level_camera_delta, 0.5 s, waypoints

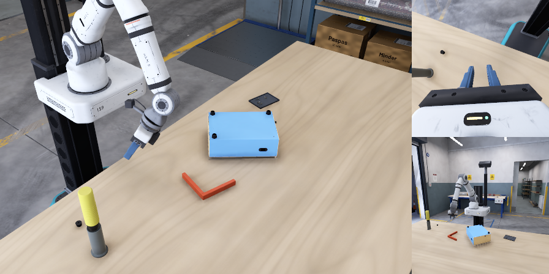R -246 844 1042, -57 82 -6, 13 16 98, 29. Base. Camera 978, 0 60 80, 100 0 0

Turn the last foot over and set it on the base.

R383564338511454542500 B500500500
